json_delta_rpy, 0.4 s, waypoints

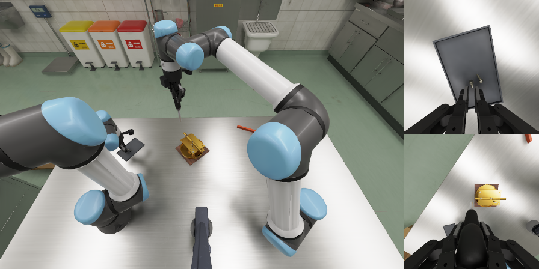R 503 110 367, 1 0 -100, -78 -63 -1, 35. L 423 462 36, 1 0 -100, -78 -63 -1, 11. Camera -86 -1 856, 60 -1 -80, -2 -100 0

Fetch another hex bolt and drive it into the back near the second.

{"right": {"position": {"x": 0.0, "y": 0.0, "z": 0.9}, "grip": 0.29}, "left": {"position": {"x": -0.2, "y": -0.4, "z": -9.0}, "rotation": {"roll": 0.0, "pitch": -0.1, "yaw": 0.0}}}
